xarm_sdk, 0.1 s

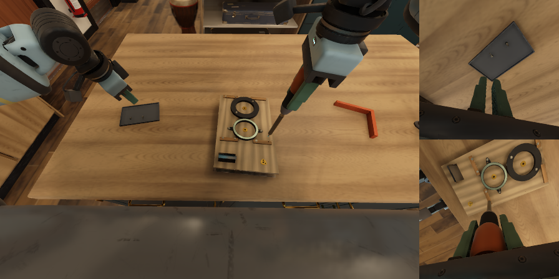R 449 -178 229, 1 3 -100, 97 -26 0, 37. L 562 256 115, 27 -11 -96, 70 71 12, 11. Base. Camera 207 1 452, 51 1 -86, 1 -100 0
right.set_servo_cartesian([449.3, -177.8, 228.8, -180.0, -1.8, 75.1])
right.set_gripper_position(283)
left.set_servo_cartesian([562.4, 256.3, 114.6, 173.0, 15.3, 133.6])
left.set_gripper_position(84)
base.move(0.0, 0.0, 0.0)

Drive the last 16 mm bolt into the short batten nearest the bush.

right.set_servo_cartesian([447.4, -184.8, 223.8, -180.0, -1.7, 75.1])
right.set_gripper_position(3)
left.set_servo_cartesian([567.7, 274.7, 95.9, 178.6, 10.7, 152.4])
base.move(0.1, -0.1, 0.0)
